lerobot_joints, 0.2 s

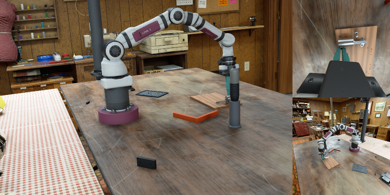R joints 0 62 62 -29 68 87, 522 -33 35, -2 -15 -99, -99 17 0, 6. Camera -315 -1402 450, 29 92 -25, 95 -32 -7
{"j1.pos": -0.3, "j2.pos": 61.8, "j3.pos": 62.0, "j4.pos": -28.9, "j5.pos": 68.3, "j6.pos": 86.7, "grip.pos": 8}

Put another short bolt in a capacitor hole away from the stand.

{"j1.pos": -0.2, "j2.pos": 62.0, "j3.pos": 61.7, "j4.pos": -28.9, "j5.pos": 68.4, "j6.pos": 86.6, "grip.pos": 4}
